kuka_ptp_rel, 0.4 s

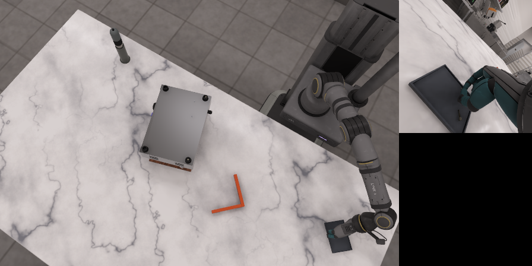R joints -35 55 19 56 -60 78 106, 541 304 772, 7 -6 -100, 75 -66 9, 0, tips 15 34 90, 16 45 91, 5 37 54. Torso joints 379. Base. Camera 842 -117 2072, -27 -17 -95, -54 84 0

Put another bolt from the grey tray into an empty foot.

PTP_REL {A1 -0.08, A2 -0.27, A3 -0.29, A4 0.32, A5 0.25, A6 -0.15, A7 0.02}
GRIP(0.4)
SET_torso({t1 35.8})
